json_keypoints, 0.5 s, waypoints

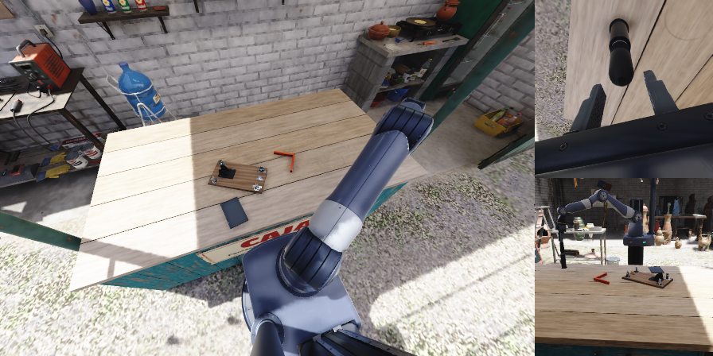R 417 -574 989, 9 -13 -99, 81 58 0, 50. Base. Camera 9 129 1604, 54 -18 -82, -31 -95 0
{"arm": {"points": [406.6, -558.6, 1108.0, 389.0, -594.3, 989.5, 445.6, -553.6, 989.3]}, "base": [0.0, 0.0, 0.000]}

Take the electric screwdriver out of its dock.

{"arm": {"points": [404.9, -559.4, 1034.2, 387.5, -594.1, 915.4, 444.0, -553.4, 915.7]}, "base": [0.0, -0.1, 0.000]}
